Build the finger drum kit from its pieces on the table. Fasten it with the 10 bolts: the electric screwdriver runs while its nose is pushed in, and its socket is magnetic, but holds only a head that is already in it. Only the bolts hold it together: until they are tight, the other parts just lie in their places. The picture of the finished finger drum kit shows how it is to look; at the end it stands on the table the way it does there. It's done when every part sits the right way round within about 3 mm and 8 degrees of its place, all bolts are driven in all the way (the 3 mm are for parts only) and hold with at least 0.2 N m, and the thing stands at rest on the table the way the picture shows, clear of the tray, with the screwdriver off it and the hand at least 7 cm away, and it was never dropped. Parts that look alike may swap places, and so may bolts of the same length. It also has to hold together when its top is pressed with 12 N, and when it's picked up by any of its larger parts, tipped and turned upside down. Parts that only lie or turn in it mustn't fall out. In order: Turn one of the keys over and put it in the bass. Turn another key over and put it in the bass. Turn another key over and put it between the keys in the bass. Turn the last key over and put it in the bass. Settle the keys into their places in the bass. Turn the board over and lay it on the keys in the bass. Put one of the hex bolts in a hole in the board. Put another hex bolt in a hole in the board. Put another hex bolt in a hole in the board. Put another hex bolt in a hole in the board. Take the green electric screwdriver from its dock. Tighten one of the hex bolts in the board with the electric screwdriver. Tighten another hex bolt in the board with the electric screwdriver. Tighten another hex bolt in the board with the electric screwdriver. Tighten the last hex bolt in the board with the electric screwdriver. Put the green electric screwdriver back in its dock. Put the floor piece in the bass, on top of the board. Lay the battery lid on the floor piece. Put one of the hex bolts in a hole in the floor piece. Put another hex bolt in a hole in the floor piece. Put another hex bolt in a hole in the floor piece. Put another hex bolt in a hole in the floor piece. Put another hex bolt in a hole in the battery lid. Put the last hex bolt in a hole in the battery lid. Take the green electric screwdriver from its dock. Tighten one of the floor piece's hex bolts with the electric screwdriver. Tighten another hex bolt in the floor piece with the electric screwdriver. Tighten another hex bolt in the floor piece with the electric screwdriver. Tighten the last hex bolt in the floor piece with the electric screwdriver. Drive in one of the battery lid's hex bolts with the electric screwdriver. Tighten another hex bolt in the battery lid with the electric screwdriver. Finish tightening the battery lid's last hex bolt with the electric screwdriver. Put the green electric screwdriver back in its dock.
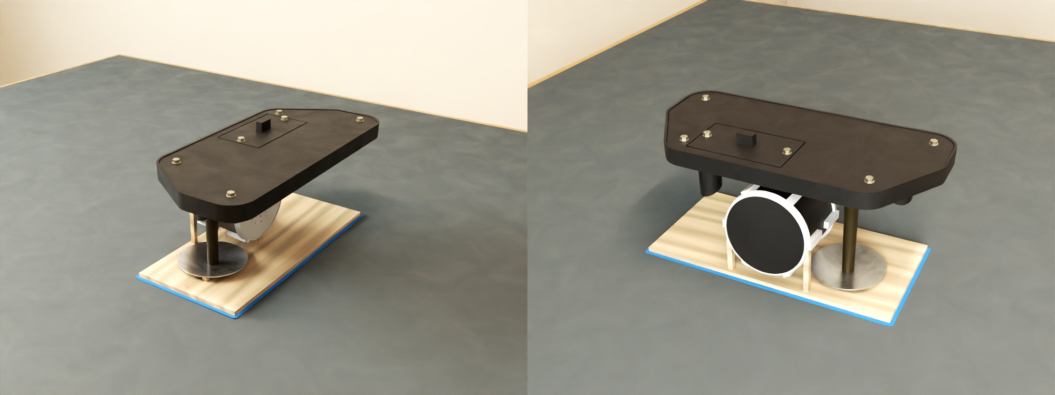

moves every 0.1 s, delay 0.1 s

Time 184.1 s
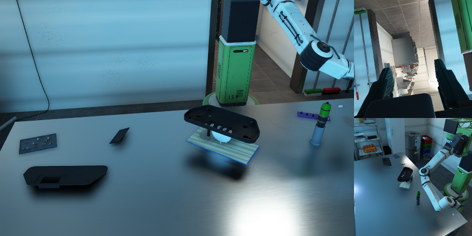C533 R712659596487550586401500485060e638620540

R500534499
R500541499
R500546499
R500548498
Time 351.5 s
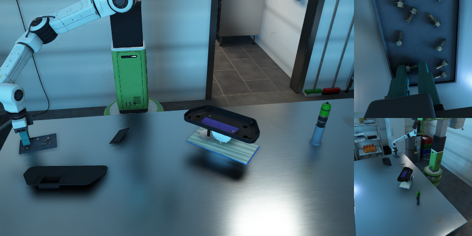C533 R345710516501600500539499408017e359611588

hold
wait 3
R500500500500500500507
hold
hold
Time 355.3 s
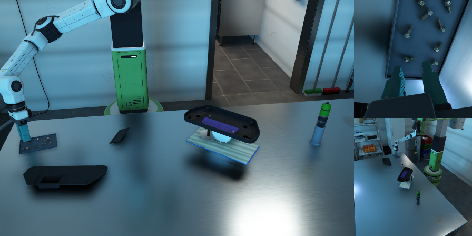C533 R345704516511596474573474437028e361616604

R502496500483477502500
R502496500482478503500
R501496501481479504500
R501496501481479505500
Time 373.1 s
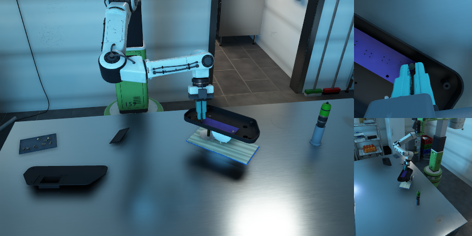C533 R528678517504594467401500488008e447618510

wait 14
R500500500
R500501500
R500502500
R500503500
hold
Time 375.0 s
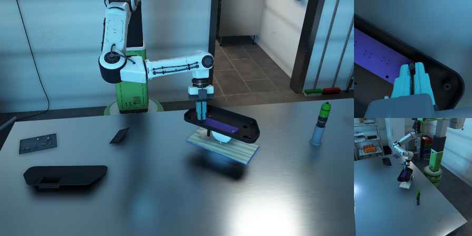C533 R528679517504594467401500488008e447618510

hold
hold
hold
hold
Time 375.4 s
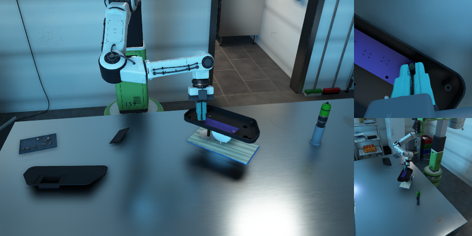C533 R528679517504594467401500488008e447618510

hold
hold
hold
R500500501
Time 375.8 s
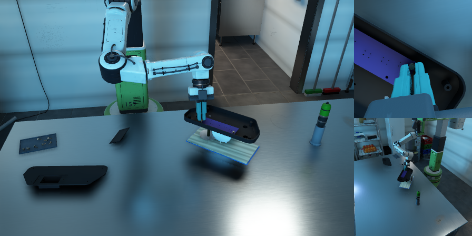C533 R528679517504594467401500488008e447618510

R501500501
R501501501
R501502501
hold
hold
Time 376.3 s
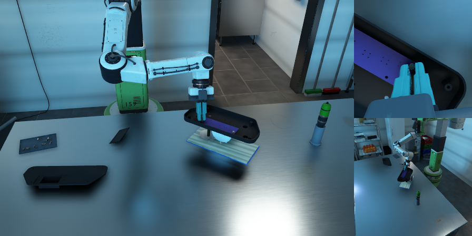C533 R528680517504594466401500488008e447619511

R500500500
hold
hold
hold
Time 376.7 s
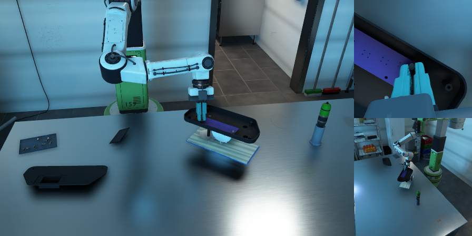C533 R528680517504594467401500488008e447619511

hold
hold
R500499500500500500514
R500499500500500500507
hold
R500500500
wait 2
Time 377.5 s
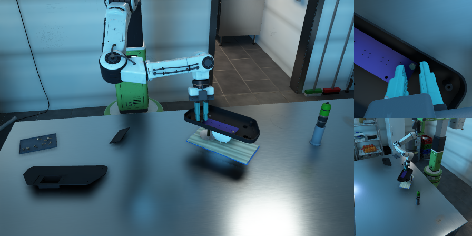C533 R528680517504594467401500488015e447619511

hold
hold
hold
hold
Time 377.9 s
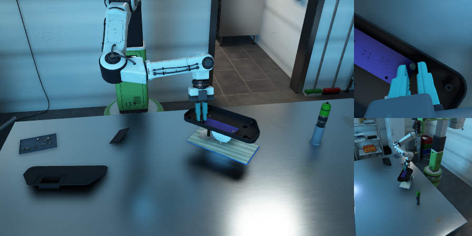C533 R528680517504594467401500488015e447619511

hold
hold
hold
hold
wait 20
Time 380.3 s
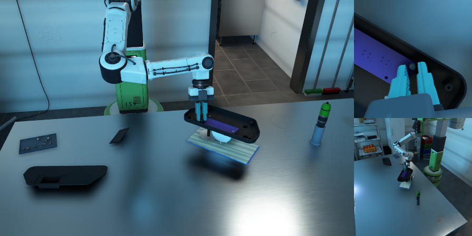C533 R528680517504594467401500488015e447619511

hold
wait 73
R500495500
R499489501500500500504e499498500
R493484500501501500500
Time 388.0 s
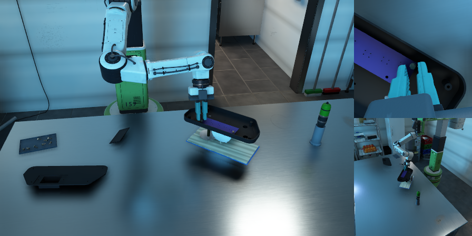C533 R528678517504594467401500488015e447618510

R484483499501502499505
R471484499502502499500
R460488499503503499509e457497503
R452492499504504498500
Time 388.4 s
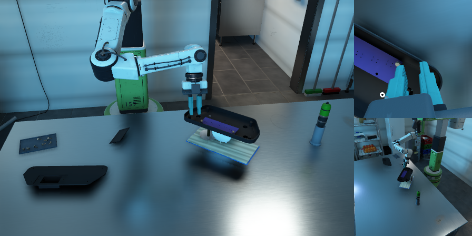C533 R514671516505595470400502492024e435616510

R448495500504505498504
R446499499504506498500e439500518
R446502499505506498504
R445504499506506498500e439499530
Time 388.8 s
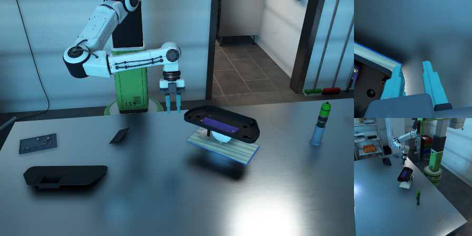C533 R492671516506597476400506500032e409616518

R446504499506506498504
R446505499506507498500e444495539
R445506498506507499504
R445507498506507499500e452491545
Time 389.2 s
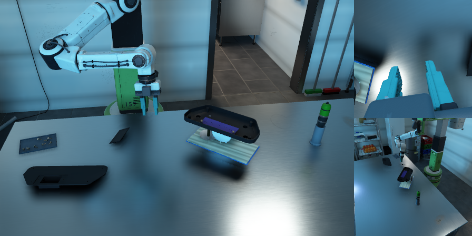C533 R471673516507598482401509509040e385613534

R445507498506507498504
R446507499506507498500e462490547
R446508499506507499500
R447509499507507499500e475491543
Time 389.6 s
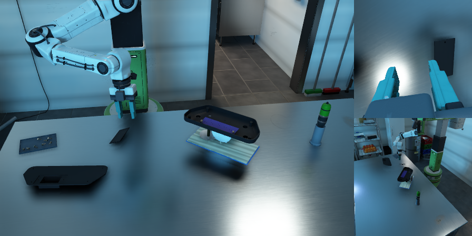C533 R448676515508599490403510520044e368609553

R447509498507507499500
R447510498506508499500
R447511499506507499500e486494534
R446510500506507500500
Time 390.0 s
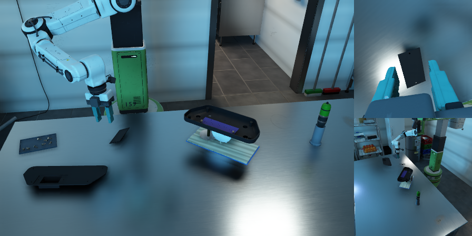C533 R426681514509600499405509531044e361605569

R447511500506507500500
R447512499506507500500e495498521
R447514499506506500500
R447514499505506500500
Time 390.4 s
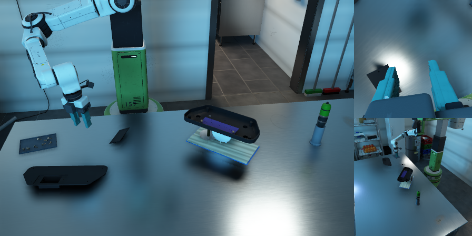C533 R403686514510599507409506541044e358604579

R447514498505506500500
R447514498505506500500e500503504
R448515499505505501500
R450514499504505501500
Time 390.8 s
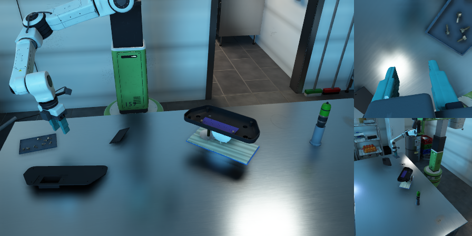C533 R378693513511598514413502549044e358604580

R453513499503504501500
R462514499503503501500
R472516500502503501500
R483516500
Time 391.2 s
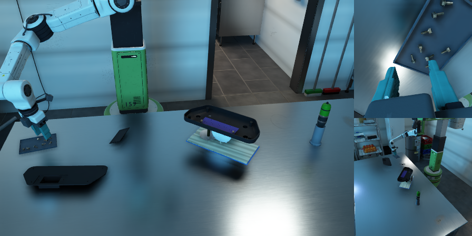C533 R363699513511598518416500554044e359607578

R492513500
R498509500500500500500
hold
hold
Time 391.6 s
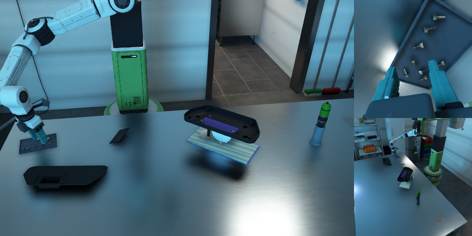C533 R362703513511598518416500554044e360609577

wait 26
R500500500500500500495
R500500500499500501500
R501501500498500502495
R500502500497500502500
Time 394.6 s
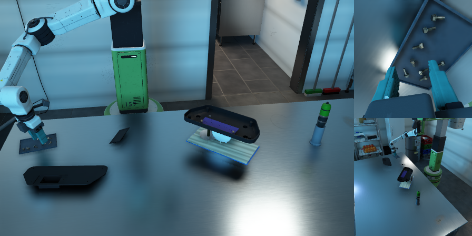C533 R362703513510598516416499554039e360609577

R500503500496500502495
R500503501496500502500
R500503501497500502495
R500503500497500502500
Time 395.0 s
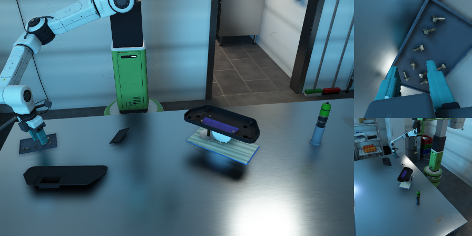C533 R362704513507599512416500554039e359609580

R500503500496500502495
R500503500496500502500e500504509
R500503500496500502495
R501503500496500503500
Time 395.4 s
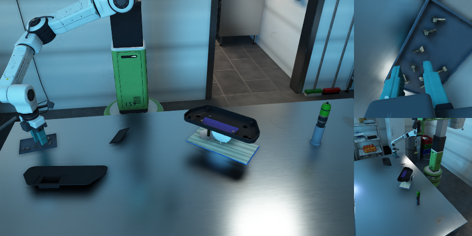C533 R362706513504600506416500554026e359610584

R501502501497500503495
R500503500497500502500
R500503500497501502495
R500504501
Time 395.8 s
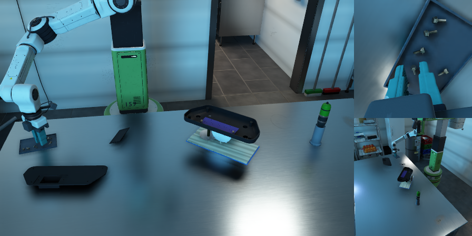C533 R362707513501600502416500554016e359610586

R500505501
R500506501
R501506500
R500505500
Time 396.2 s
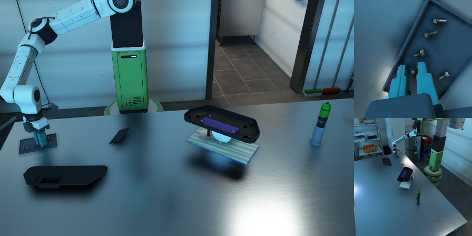C533 R362709513500600500416500555015e360612586

R500502500499500500503
hold
hold
hold
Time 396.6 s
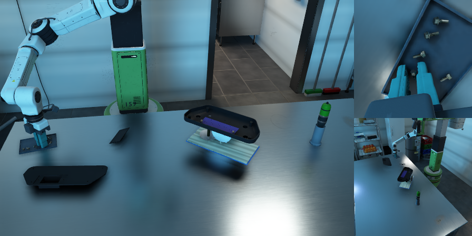C533 R362710513500600500416500555015e360612586

R500500500500500500497
hold
hold
hold
R500499500500500500505
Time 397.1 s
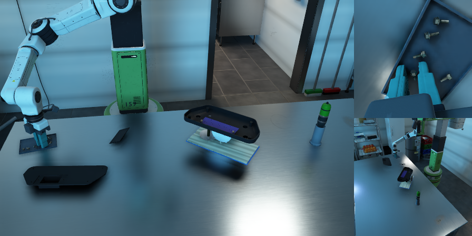C533 R362710513500600500416500555014e360612586

hold
hold
R500500500500500500497
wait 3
R500500500500500500497
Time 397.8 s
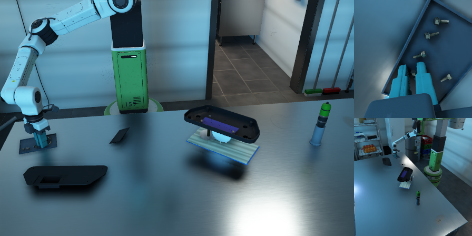C533 R362710513500600500416500555010e360612586

hold
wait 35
R500498500
R500494500
R500490501500503500500
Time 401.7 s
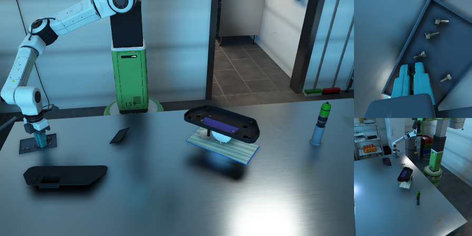C533 R362710513500600500416500555008e360612586

R500491501500510500500
R500495500500516500500
R500499500500522500500
R500500501500526500500e502507503
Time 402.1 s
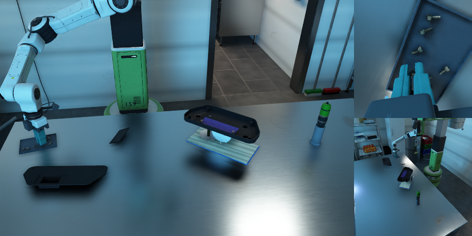C533 R362707513500600500426500568008e359611587

R500500501500529500500
R500499500500530500500
R499499500500530500500
R500500500500531500500
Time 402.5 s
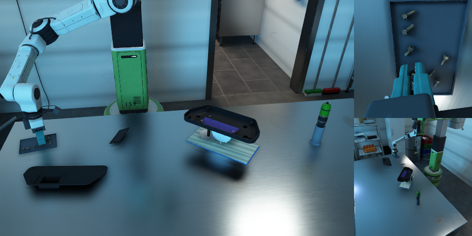C533 R362707513500600500466500594008e360613589

R500500500500531500500e503508503
R500500501500530500500
R500500501500530500500
R500500500500530500500
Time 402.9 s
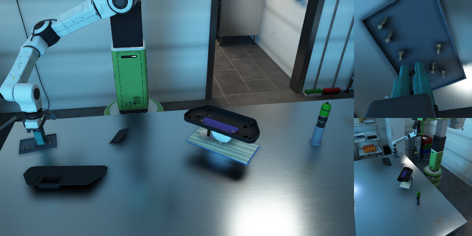C533 R362707514500600500505500600008e361616590

R500500500500528500500
R499500501500525500500
R500501500500520500500e504507503
R500502500500515500500
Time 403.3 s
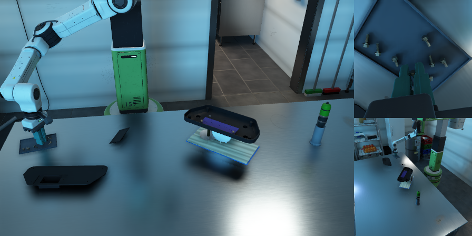C533 R362707514500600500543500590008e362618591

R500503500500510500500
R499504501500505500500
R500506500500502500500
R501506500
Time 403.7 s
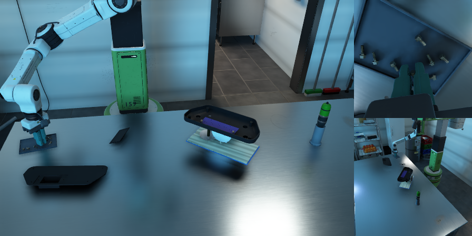C533 R361709514500600500555500584008e363620591

R501504500
hold
hold
hold
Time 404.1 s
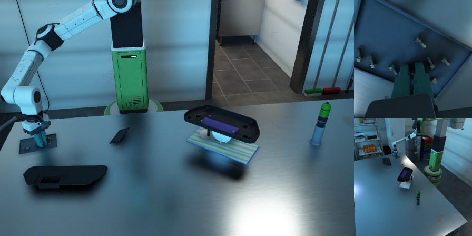C533 R362710514500600500555500584008e363620591

hold
R500500500500500500508
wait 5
R500499500
hold
hold
hold
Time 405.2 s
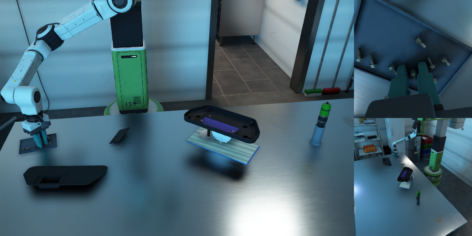C533 R362710514500600500555500584016e363620591

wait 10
R500496500
R501491500500500500505
R501488500498500497500
R501489500494500492506
R500491500491500486500
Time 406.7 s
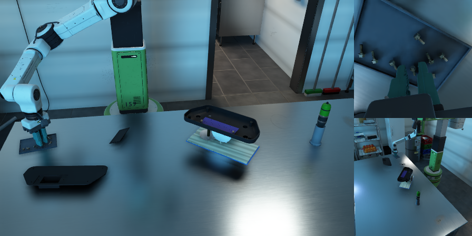C533 R362706514503600498554500584016e363620594

R500492499488500482509
R500493499486500479500
R500493500485500477500
R500493500484500476500
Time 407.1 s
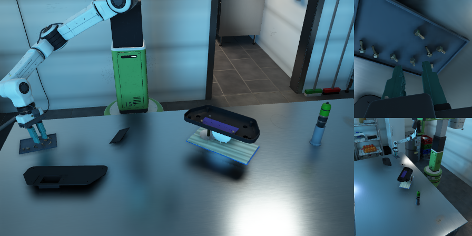C533 R362703513530593481555500584027e367627602

R500493500484500476500
R500494501485500477500
R500495500486500479500
R500496500488500482500
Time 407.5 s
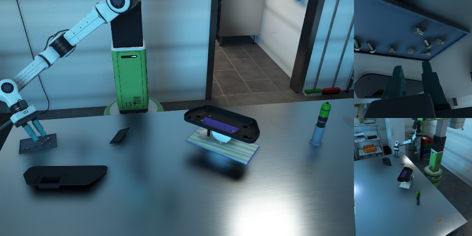C533 R362700514561568460555500584027e373636600

R500497500490499486500
R500500500493500490500
R501505500497500495500
R500506501499500498500
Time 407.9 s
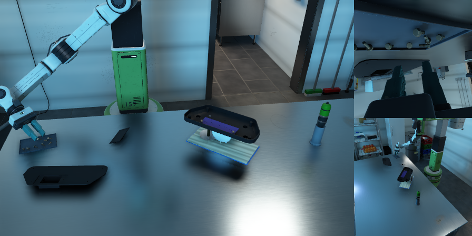C533 R362700514571554454554500584027e375639595

hold
R500501500
hold
hold
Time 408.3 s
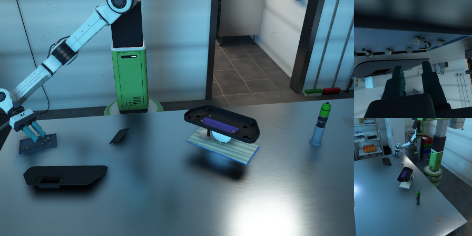C533 R362701514571553454554500584027e375639594

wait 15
R500500500500500500497
R501501500
R501502499
R501503499
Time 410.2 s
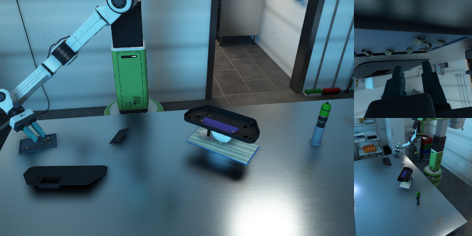C533 R362702514571553454554500584024e376639593

R501502499500499500497
R501503500
R501503500500500500497
R501503499
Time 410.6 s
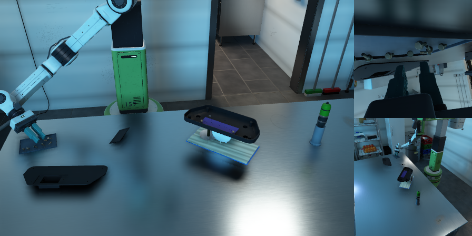C533 R363703513572553454554500584018e376639592

R501503499501500500497
R501504499
R501504499
R500505500
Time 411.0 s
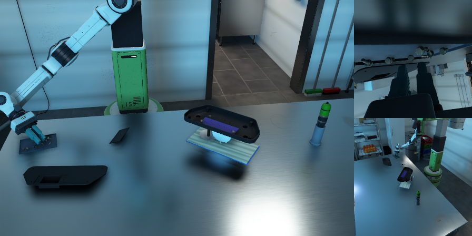C533 R363705513572553455554499584015e376639591

R500505500
R500505500
R500504500
R500503500
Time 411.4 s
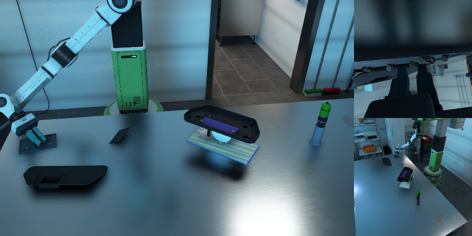C533 R363707513572553455554499584015e376640589

R500503500
R500502500
hold
hold
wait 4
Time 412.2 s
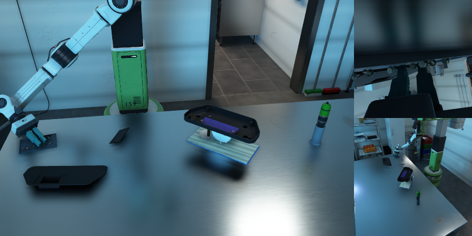C533 R363707513572553454554500584015e377640588

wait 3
R501501500500500500495
hold
R501501501
R501501501501500501497
R500501501501500501497
hold
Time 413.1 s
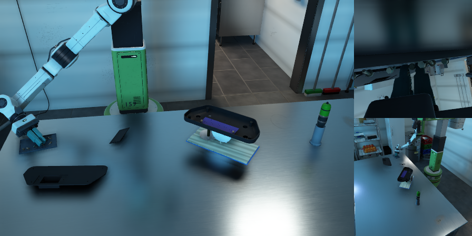C533 R363707513571553454554500584009e377640589

R500501500500500500500
hold
hold
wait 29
R501496500
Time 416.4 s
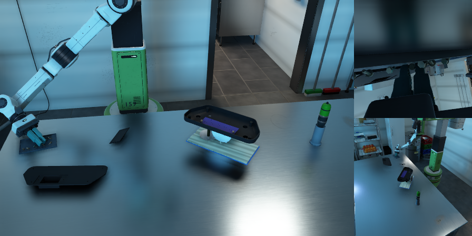C533 R363707513572553454554500584008e377640589

R502490500
R508483497499499502500
R516480493498498503500
R528482488497498505500
